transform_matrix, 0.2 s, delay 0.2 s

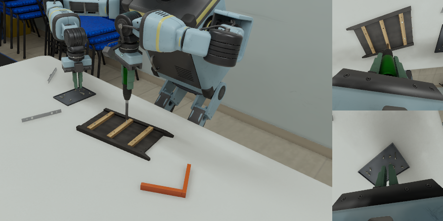R 400 -232 803, 0 0 -100, -90 43 1, 8. L 441 90 940, 0 0 -100, -34 -94 0, 31. Base. Camera 1222 830 1461, -70 -51 -50, -62 78 8
right matrix: -0.433 -0.902 -0.005 0.400 -0.902 0.433 0.002 -0.232 0.001 0.005 -1.000 0.803; gripper: 0.008
left matrix: 0.940 -0.341 0.003 0.441 -0.341 -0.940 -0.001 0.090 0.003 0.000 -1.000 0.940; gripper: 0.031
base: 0.000 0.000 0.000

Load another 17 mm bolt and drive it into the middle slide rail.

right matrix: -0.433 -0.901 -0.005 0.400 -0.901 0.433 0.002 -0.232 0.000 0.005 -1.000 0.803; gripper: 0.009
left matrix: 0.940 -0.340 0.004 0.441 -0.340 -0.940 -0.001 0.090 0.004 0.000 -1.000 0.930; gripper: 0.000
